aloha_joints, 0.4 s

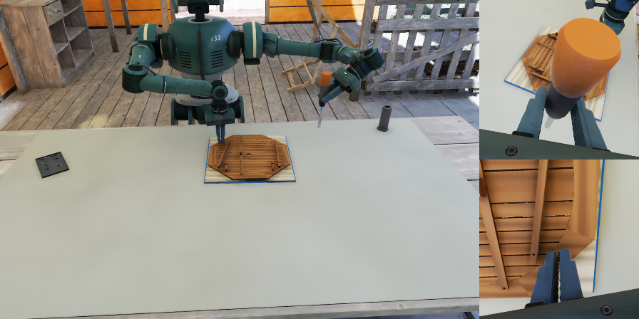R joints 87 3 -103 102 -96 78 -89, 325 67 45, 0 0 -100, 16 -99 0, 5. L joints 35 82 -21 77 -45 98 -80, 406 442 246, 13 -79 -60, -99 -17 1, 29. Torso joints 325. Base. Camera 1610 95 793, -83 3 -55, 5 100 -1
[0.608, 1.439, -0.367, 1.349, -0.794, 1.709, -1.397, 0.26, 1.518, 0.047, -1.799, 1.785, -1.669, 1.358, -1.545, 0.04, 0.325, 0.000, 0.000, 0.000]

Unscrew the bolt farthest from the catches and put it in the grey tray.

[0.608, 1.440, -0.367, 1.349, -0.791, 1.708, -1.397, 0.00, 1.540, 0.044, -1.820, 1.793, -1.656, 1.330, -2.402, 0.00, 0.325, 0.000, 0.000, 0.000]
